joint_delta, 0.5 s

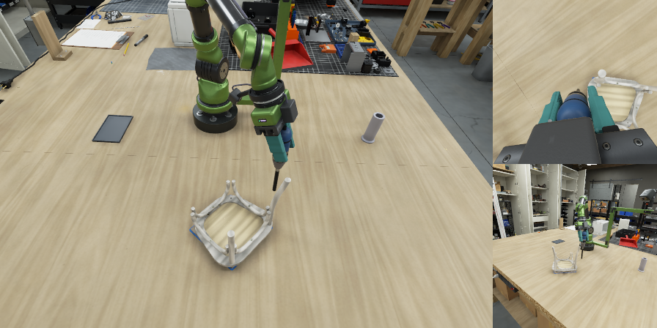R joints 24 17 51 97 -15 65 -60, 405 201 242, 16 35 -92, 92 -40 0, 39. Camera 835 110 656, -68 1 -73, -2 100 3

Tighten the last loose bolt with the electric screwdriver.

R522576413405450515522490
